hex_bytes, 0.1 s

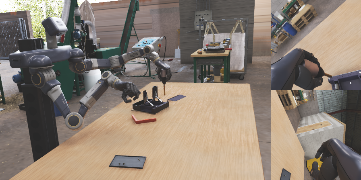R -37 361 1258, 13 66 -74, 85 -46 -26, 3, tips 18 34 106, 18 60 108, 6 44 74, -10 40 66, -21 39 59. L 180 365 1784, -1 100 1, -92 -1 40, 27, tips 14 -24 124, 24 -66 125, 6 -66 125, -10 -43 56, -22 -42 51. Base. Camera 580, -1 23 97, 100 6 0

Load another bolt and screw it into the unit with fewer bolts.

7CA82A8878AB84A938F998008008008008008008008008008008008008008008007F87FB886800800800DFC800800800800800800800800800800800800800800800800800800
